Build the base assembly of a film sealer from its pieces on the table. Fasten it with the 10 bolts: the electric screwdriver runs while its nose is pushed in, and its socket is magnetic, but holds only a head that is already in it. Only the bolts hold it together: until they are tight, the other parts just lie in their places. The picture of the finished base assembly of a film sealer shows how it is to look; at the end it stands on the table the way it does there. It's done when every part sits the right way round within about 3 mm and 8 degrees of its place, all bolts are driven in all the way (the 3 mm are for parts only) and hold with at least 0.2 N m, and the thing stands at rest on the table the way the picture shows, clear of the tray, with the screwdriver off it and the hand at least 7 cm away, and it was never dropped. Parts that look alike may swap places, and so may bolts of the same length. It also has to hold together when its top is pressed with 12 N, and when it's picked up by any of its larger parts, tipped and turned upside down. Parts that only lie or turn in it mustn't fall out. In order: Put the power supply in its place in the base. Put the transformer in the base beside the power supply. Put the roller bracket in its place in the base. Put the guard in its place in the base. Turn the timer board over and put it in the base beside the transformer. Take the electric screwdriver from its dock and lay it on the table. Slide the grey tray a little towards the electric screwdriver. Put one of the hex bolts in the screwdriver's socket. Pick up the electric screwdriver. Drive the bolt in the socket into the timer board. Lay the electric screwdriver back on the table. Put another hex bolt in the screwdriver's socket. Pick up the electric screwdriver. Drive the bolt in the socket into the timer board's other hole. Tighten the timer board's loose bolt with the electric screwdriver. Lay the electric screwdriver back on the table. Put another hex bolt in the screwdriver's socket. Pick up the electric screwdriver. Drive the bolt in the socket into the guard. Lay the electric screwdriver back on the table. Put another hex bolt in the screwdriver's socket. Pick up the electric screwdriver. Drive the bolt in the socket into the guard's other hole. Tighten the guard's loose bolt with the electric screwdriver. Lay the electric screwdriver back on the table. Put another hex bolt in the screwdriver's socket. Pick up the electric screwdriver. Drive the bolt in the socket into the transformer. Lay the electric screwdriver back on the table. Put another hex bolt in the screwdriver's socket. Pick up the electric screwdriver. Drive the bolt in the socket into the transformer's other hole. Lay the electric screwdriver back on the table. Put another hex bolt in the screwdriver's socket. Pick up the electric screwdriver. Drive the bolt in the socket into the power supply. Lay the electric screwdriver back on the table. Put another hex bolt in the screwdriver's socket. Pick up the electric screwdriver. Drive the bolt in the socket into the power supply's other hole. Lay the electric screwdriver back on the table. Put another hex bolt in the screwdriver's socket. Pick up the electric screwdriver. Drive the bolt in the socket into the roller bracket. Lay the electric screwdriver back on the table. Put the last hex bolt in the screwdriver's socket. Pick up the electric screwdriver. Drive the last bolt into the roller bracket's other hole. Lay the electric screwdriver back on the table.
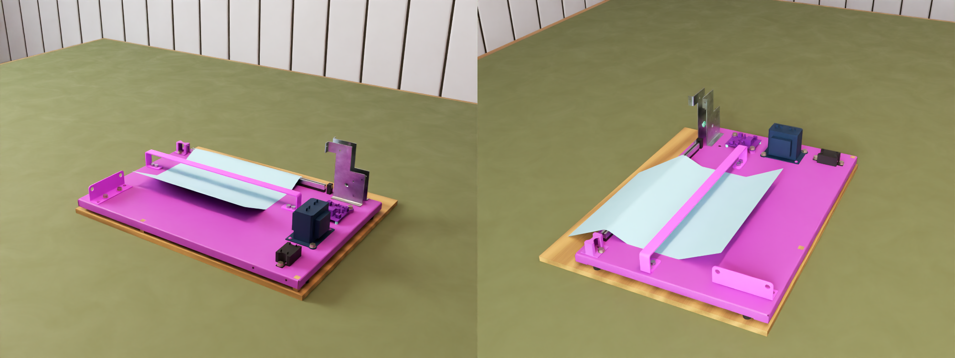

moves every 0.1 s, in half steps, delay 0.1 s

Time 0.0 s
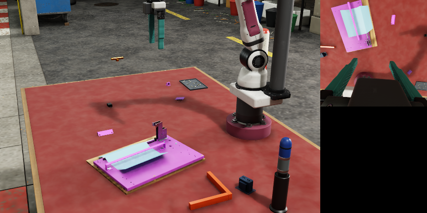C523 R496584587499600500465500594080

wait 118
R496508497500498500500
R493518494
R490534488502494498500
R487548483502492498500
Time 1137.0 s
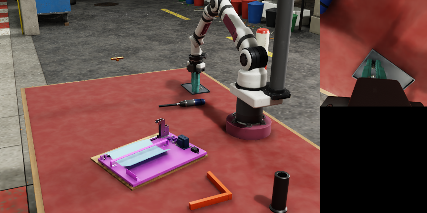C523 R540672710500600501422499563010

hold
R500500500500500500497
hold
hold
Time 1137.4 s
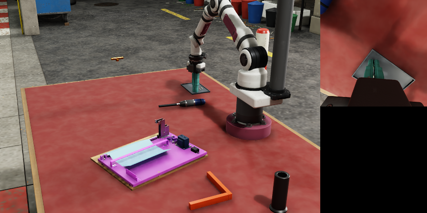C523 R540672710500600501422499563002

R500500500500500500507
hold
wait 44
R500500500500500500492
R500496500
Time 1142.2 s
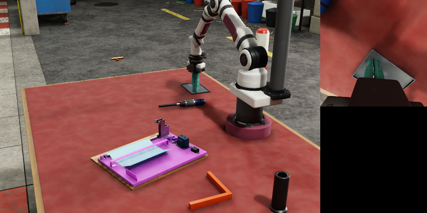C523 R540672710500600501422499563002

R498490498
R489484492500504500500
R479480485500506502500
R465474472499510504500
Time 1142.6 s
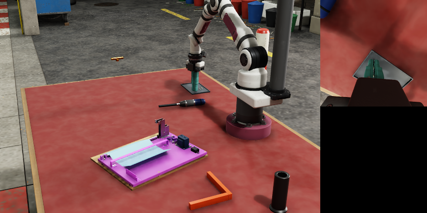C523 R538669709499600501424499565002

R451472459497514505500
R439474451496520507500
R430478443496524509500
R426484434498524512500
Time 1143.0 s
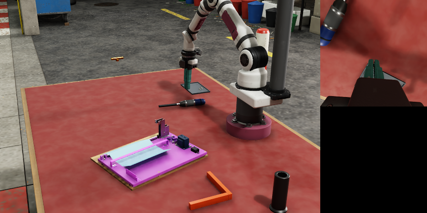C523 R525664699495600500433496575002

R423488429498524512500
R427492428496526511500
R431496429496526511500
R431496427496526511500
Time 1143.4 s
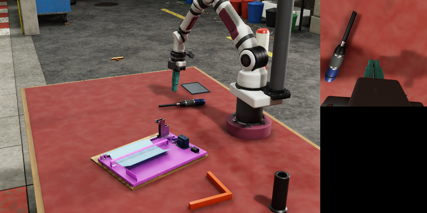C523 R510662684487599501449493586002

R430492424496526511500
R432498425496524511500
R436506425498524512500
R447514432498520510500
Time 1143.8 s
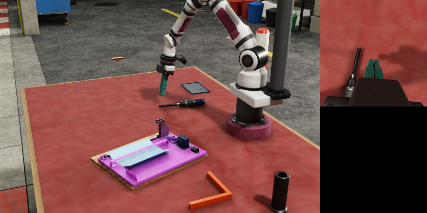C523 R496662668480598503466491594002

R461518441496516509500
R474522458496512507500
R485526474499510504500
R495524487
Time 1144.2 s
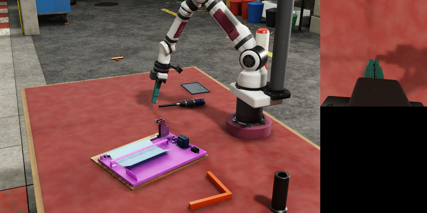C523 R490667659476597504476490597002

R499520494
R502514498
R504508501500500502500
hold
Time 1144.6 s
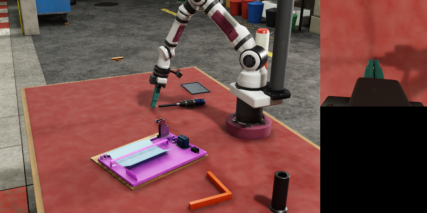C523 R490670658475597504477490597002

hold
hold
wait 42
R502500500
R504500501
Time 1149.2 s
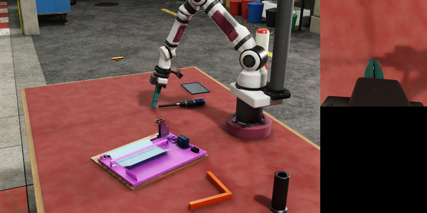C523 R490670658475597504477490597002

R506500501
R506500501
R506500501
hold
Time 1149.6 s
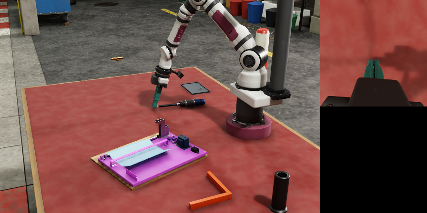C523 R491670658475597504477490597002

hold
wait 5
R502498500
R502496498
hold
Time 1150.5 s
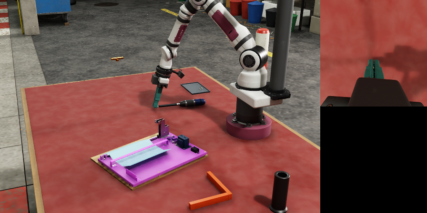C523 R492670658475597504477490597002

hold
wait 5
R500502502
hold
R500502502
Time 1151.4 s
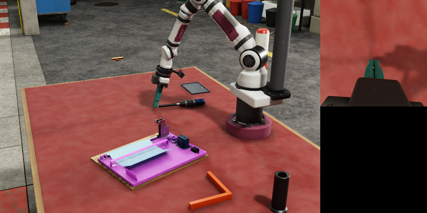C523 R492670658475597504477490597002

hold
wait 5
R500500498
hold
hold
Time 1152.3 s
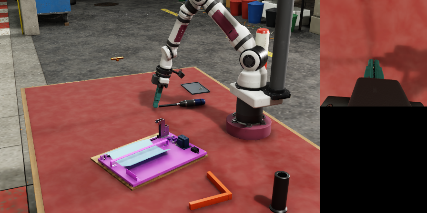C523 R492670658475597504477490597002

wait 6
R502500500
R504498499
hold
R502500500
R504500501
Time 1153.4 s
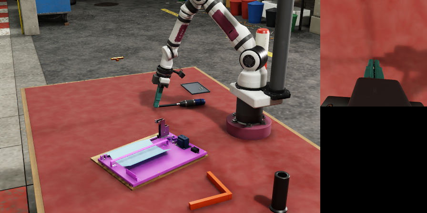C523 R492669658475597504477490597002

R504500501493500496500
R504502501481500494500
R502502500473500494500
R502500498469500494500
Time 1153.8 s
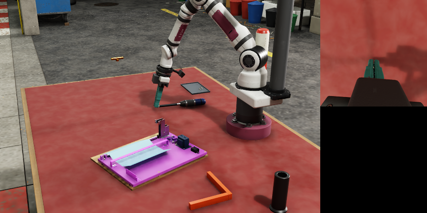C523 R493670658478597495476500597002

R502498500469500492500
R504500503469500492500
R504500501469500494500
R504500501471500494500
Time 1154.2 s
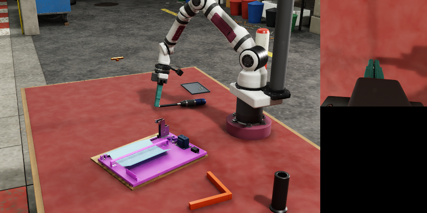C523 R494670658483595473477523594002

R504500501471500494500
R502500500469500494500
R502500500469500494500
R504500503471500492500
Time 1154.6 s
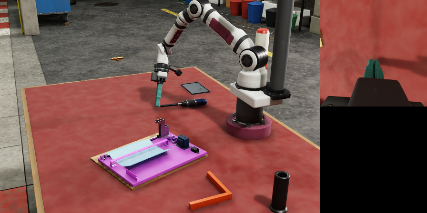C523 R494669658488585449479548585002

R502500500471500492500
R502500500469502494500
R502500500469502494500
R502500500469500494500
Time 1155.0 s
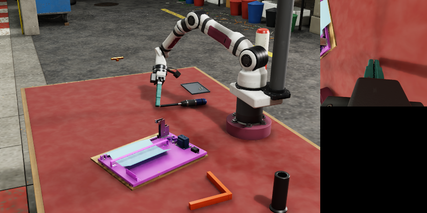C523 R495669658492575434482564574002

R500500500469500494500
R502502500469500494500
R502502500476500495500
hold
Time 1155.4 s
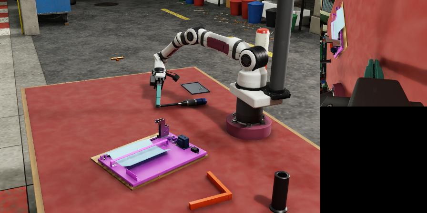C523 R495669659496558419485580558002

R502500498504500501500
R504500499518500504500
R504500501527500506500
R504498501531500506500
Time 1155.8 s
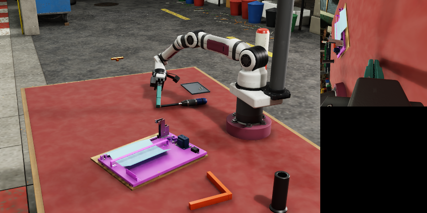C523 R496670658495563422484576563002

R504498501529500506500
R504498503525500505500
R502500502518498504500
R500500502510498502500
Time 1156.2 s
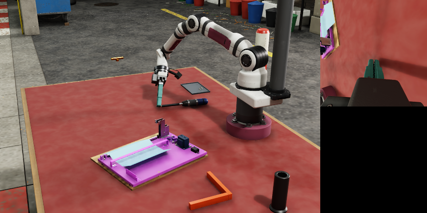C523 R496669659491577436481561577002

R496498499
R494498499
R494498499
hold
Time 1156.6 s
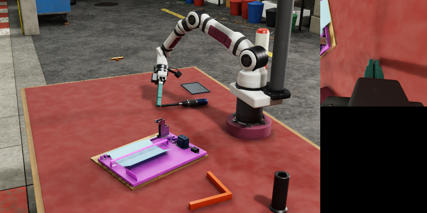C523 R495669659491578438480559578002

R498500500
hold
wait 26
R500500500500500500514
R500500500500500500508
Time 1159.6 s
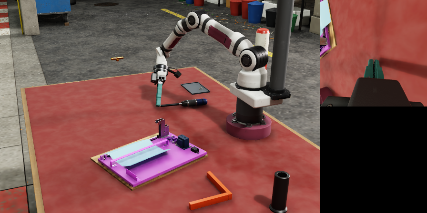C523 R495669659491578438480559578002

hold
hold
hold
hold
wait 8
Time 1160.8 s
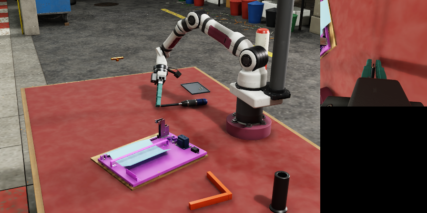C523 R495669659491578438480559578010

hold
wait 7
R500498500
R500496502
R501490504
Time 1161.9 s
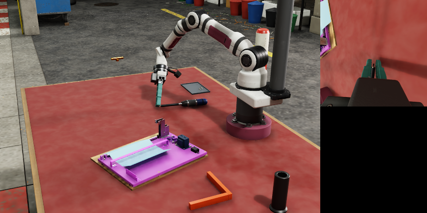C523 R495669659491578438480559578010

R502484509498502500506
R504478511496506497500
R506474509495512495511
R511470506489520492500
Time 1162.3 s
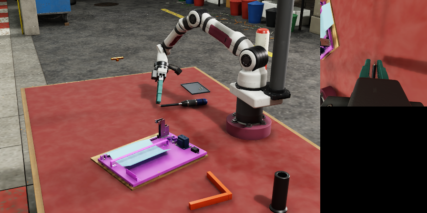C523 R496665661490577437485561578021

R516468503484528489505
R522470502479538483500
R525476499473544480505
R525480497470548477500
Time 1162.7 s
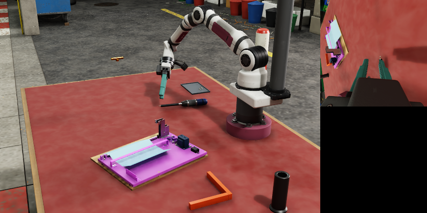C523 R501658661478567430516574566031

R523482499470550477505
R522484501470552477500
R524486503470552477505
R524488503468550477500
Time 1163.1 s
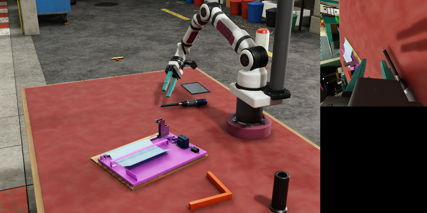C523 R505655661462558428546580540041

R524492505468550477504
R524492505468550477500
R524494503468550477500
R522496502468548479500
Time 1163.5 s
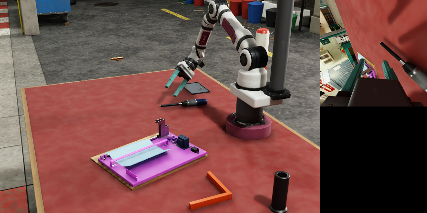C523 R510653662444549433566575499045

R522500504466548479500
R523502507466548479500
R525502507466548479504
R525506505466548479500
